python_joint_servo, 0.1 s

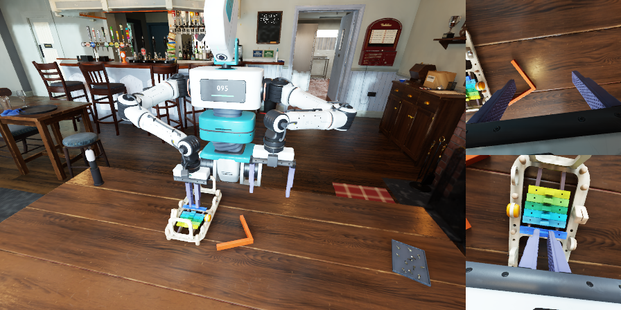R joints 84 18 -107 91 85 -72 76, 436 -51 68, -2 0 -100, -2 -100 0, 17. L joints 74 52 -75 108 81 -96 55, 439 239 177, 0 0 -100, 0 100 0, 116. Torso joints 396. Base. Camera 1105 233 644, -88 -17 -45, -19 98 1
right.servo_j([1.472, 0.317, -1.870, 1.596, 1.477, -1.253, 1.325])
right.gripper.move(0.017)
left.servo_j([1.294, 0.903, -1.304, 1.893, 1.421, -1.669, 0.960])
left.gripper.move(0.116)
torso.move(0.396)
base.move(0.000, 0.000, 0.000)

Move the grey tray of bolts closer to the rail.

right.servo_j([1.449, 0.309, -1.879, 1.576, 1.459, -1.237, 1.320])
right.gripper.move(0.000)
